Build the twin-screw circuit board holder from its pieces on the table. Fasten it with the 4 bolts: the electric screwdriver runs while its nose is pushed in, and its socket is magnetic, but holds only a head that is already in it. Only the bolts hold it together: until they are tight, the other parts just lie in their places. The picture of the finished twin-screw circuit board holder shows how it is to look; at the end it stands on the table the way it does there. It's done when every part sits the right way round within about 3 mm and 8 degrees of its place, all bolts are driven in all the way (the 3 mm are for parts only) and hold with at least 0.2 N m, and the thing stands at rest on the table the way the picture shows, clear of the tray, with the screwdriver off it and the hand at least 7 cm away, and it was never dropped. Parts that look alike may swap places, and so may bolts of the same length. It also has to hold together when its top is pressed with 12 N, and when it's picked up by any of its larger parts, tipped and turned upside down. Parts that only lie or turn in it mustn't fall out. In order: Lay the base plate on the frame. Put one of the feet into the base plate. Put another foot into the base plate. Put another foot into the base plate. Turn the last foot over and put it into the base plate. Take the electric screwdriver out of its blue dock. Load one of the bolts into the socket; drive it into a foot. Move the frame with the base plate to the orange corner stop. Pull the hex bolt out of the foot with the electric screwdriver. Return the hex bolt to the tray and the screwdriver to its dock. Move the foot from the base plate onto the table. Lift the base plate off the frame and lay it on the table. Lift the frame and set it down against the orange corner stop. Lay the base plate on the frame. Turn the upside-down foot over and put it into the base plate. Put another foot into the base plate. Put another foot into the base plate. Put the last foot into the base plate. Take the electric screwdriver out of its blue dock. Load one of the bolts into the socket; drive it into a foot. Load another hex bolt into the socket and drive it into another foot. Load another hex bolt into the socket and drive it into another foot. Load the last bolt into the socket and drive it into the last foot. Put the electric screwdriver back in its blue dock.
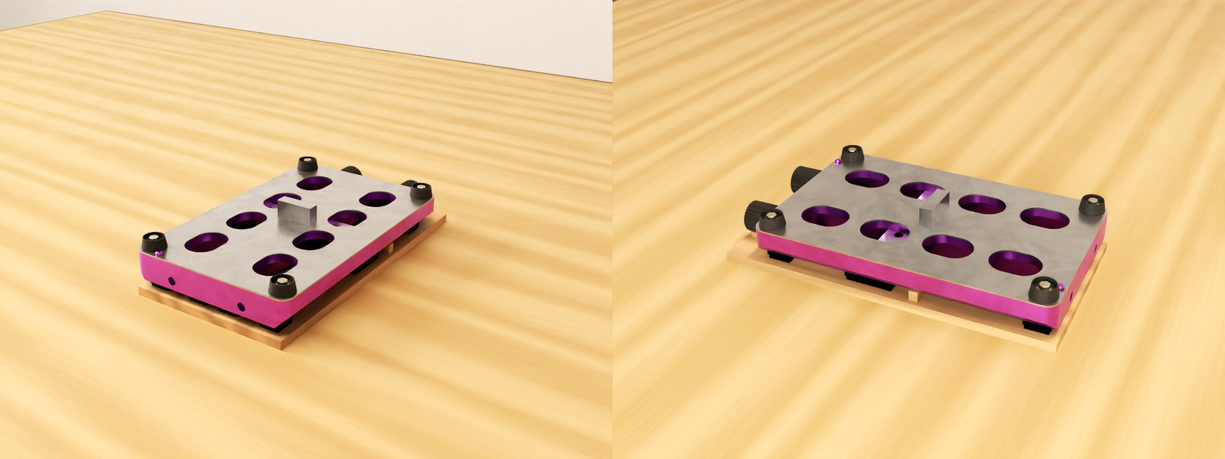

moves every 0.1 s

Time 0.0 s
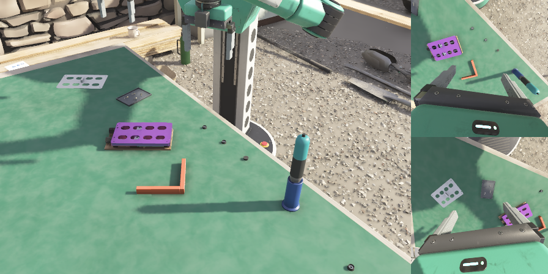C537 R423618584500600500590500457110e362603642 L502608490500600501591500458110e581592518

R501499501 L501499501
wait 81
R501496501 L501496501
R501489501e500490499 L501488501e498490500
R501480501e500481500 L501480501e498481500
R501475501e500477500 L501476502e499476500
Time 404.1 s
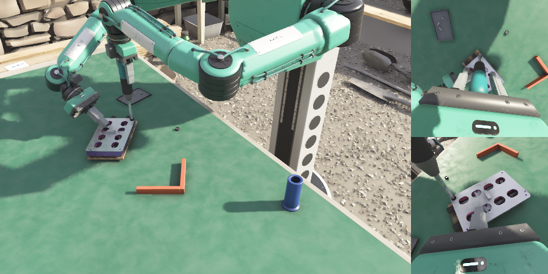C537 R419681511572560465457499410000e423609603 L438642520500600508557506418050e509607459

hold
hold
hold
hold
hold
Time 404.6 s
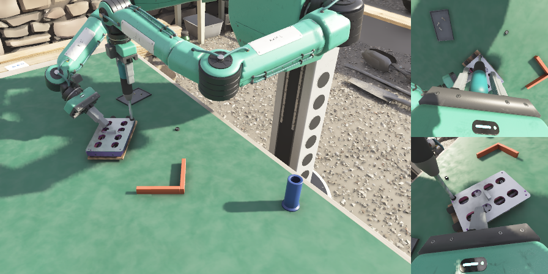C537 R419681511572560465457499410000e423609603 L438642520500600508557506418050e509607459

hold
hold
hold
hold
hold
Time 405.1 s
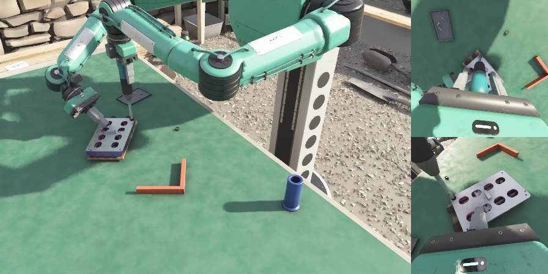C537 R419681511572560465457499410000e423609603 L438642520500600508557506418050e509607459

hold
hold
hold
hold
hold
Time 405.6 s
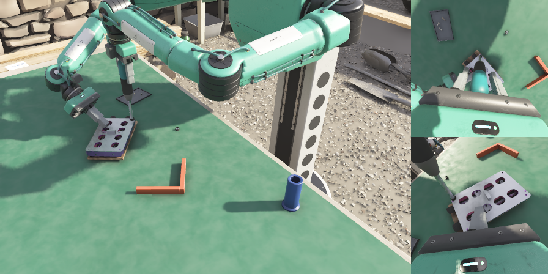C537 R419681511572560465457499410000e423609603 L438642520500600508557506418050e509607459

hold
hold
hold
hold
hold
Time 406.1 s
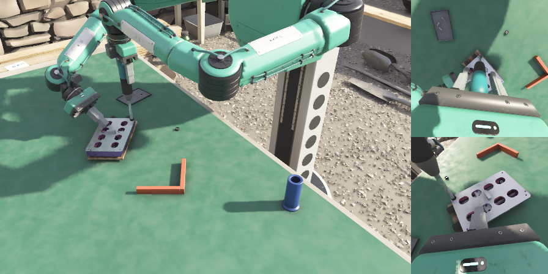C537 R419681511572560465457499410000e423609603 L438642520500600508557506418050e509607459

hold
hold
hold
hold
hold
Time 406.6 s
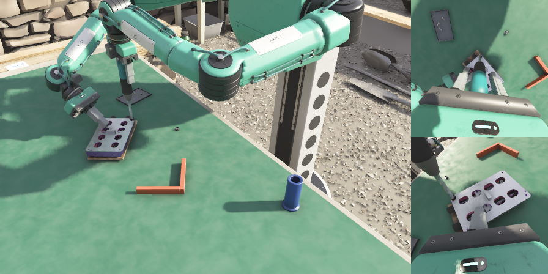C537 R419681511572560465457499410000e423609603 L438642520500600508557506418050e509607459

hold
hold
hold
hold
hold
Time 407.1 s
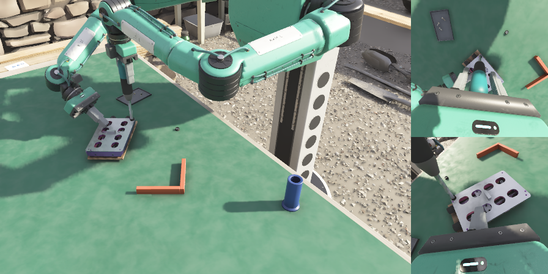C537 R419681511572560465457499410000e424609603 L438642520500600508557506418050e509607459

hold
hold
hold
hold
hold
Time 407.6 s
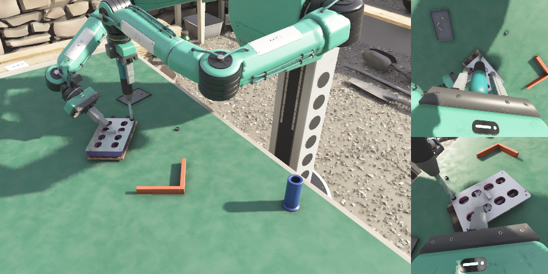C537 R419681511572560465457499410000e424609603 L438642520500600508557506418050e509607459

hold
hold
R502511502
R502507502
R502502501
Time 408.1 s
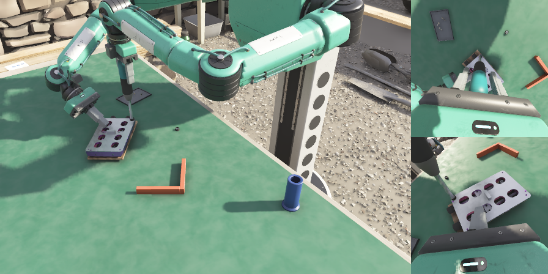C537 R419681511572560465457499410000e423609603 L438642520500600508557506418050e509607459

R502497500
R501492500
R502487498501499502500
R503486496501497502528
R507489492501493503500
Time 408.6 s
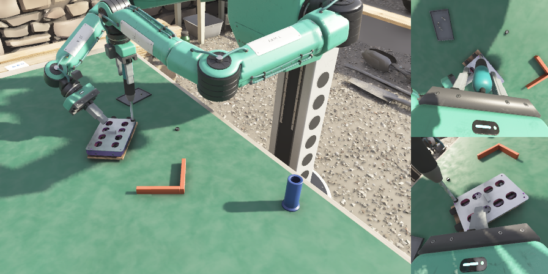C537 R419677510571562467458500409008e423606603 L438642520500600508557506418050e509607458

R510493489501490505500
R511495487501487506500
R511496487501485505500
R512496487501485505500
R511496489502486504500
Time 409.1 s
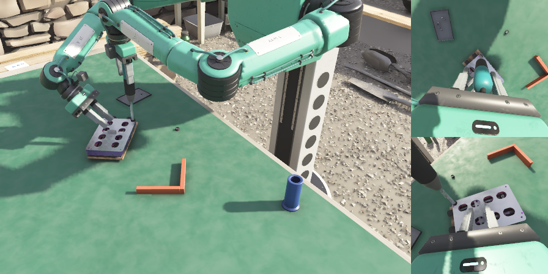C537 R424674504571569485481499402028e425603590 L438642520501600508557506418050e509607459

R509497491502488503500
R506499494501491502500
hold
R502499500
R501499501500500500500
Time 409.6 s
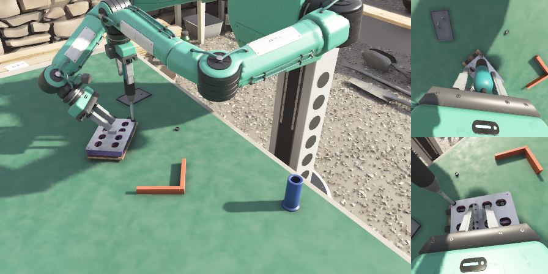C537 R426674501570571496494500400028e427603583 L438642520501600508557506418050e509607459

hold
hold
hold
hold
hold
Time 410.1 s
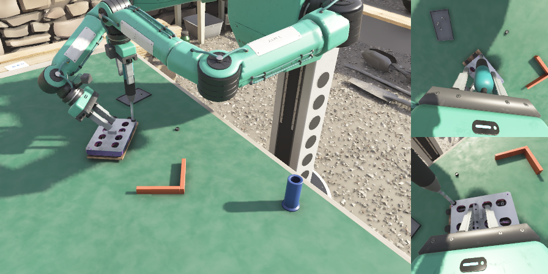C537 R426674501570571496494500400028e427603583 L438642520501600508557506418050e509607459

hold
hold
hold
hold
hold
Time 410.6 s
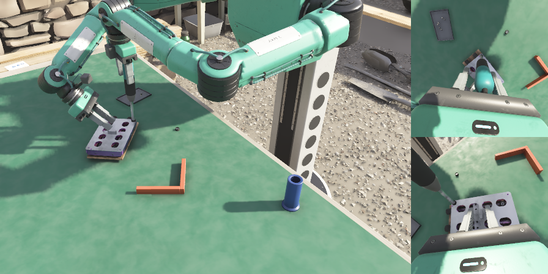C537 R426674501570571496494500400028e427603583 L438642520501600508557506418050e509607459

hold
hold
hold
hold
hold
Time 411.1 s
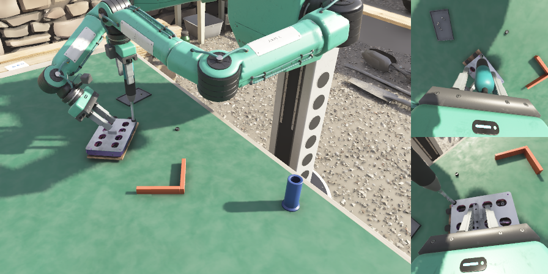C537 R426674501570571496494500400028e427603583 L438642520501600508557506418050e509607459

hold
hold
hold
hold
hold
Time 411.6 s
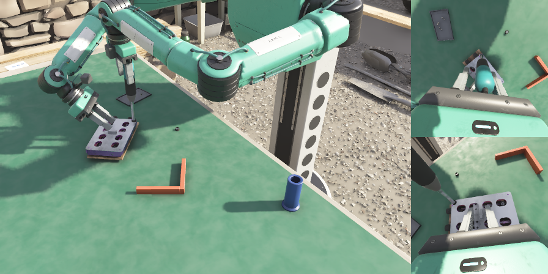C537 R426674501570571496494500400028e427603583 L438642520501600508557506418050e509607459

hold
hold
hold
hold
hold
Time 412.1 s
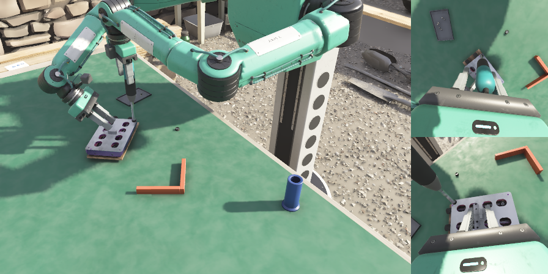C537 R426674501570571496494500400028e427603583 L438643520501600508557506418050e509607459

hold
hold
hold
hold
hold
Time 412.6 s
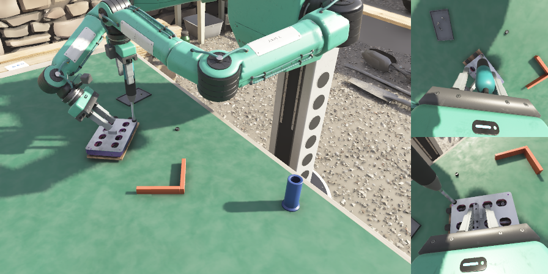C537 R426674501570571496494500400028e427603583 L438643520501600508557506418050e509607459

hold
hold
hold
hold
hold
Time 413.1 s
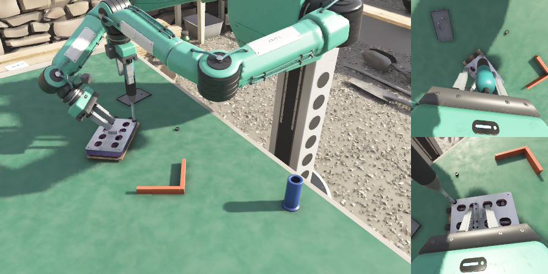C537 R426674501570571496494500400028e427603583 L438643520501600508557506418050e509607459

hold
hold
hold
hold
hold
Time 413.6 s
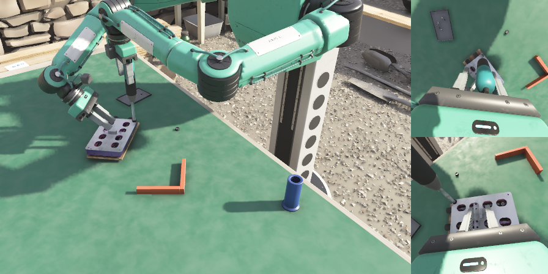C537 R426674501570571496494500400028e427603583 L438643520501600508557506418050e509607459

hold
hold
hold
hold
hold
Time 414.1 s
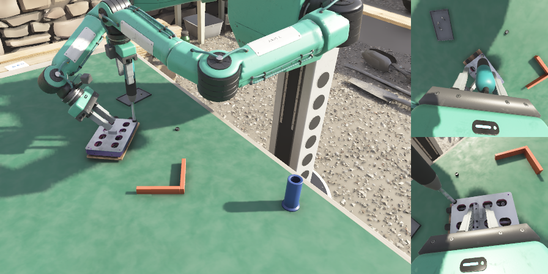C537 R426674501570571496494500400028e427603583 L438643520501600508557506418050e509607459

hold
R502500500
R502502500
R503504500500501500500
R503505501500502500500
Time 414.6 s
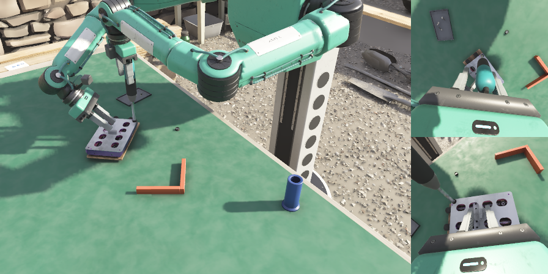C537 R427675501570571495493500400028e427603583 L438643520501600508557506418050e509607459

R503505501500502500500
R502505500
R502505499
R501504499
R501504500
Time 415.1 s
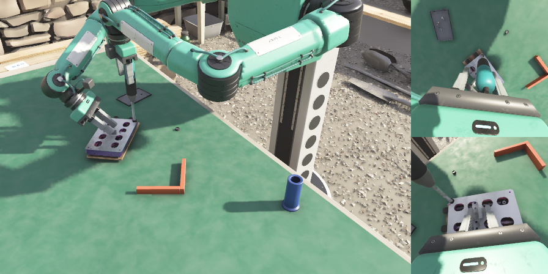C537 R427678501570571494492500400028e427605583 L438643520501600508557506418050e509607459

R501504500
R502505500
R502505500
R502504500
R502499500
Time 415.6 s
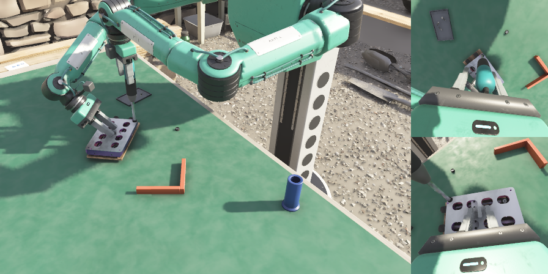C537 R427680501571571494492500400028e427607582 L438642520500600508557506418050e509607459

hold
R501499500
hold
hold
hold
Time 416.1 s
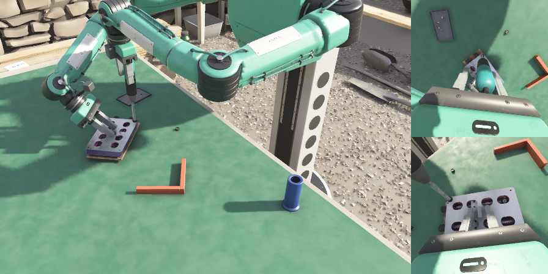C537 R427680501571571494492500400028e427607582 L438643520501600508556506418050e509607459

hold
hold
hold
hold
hold
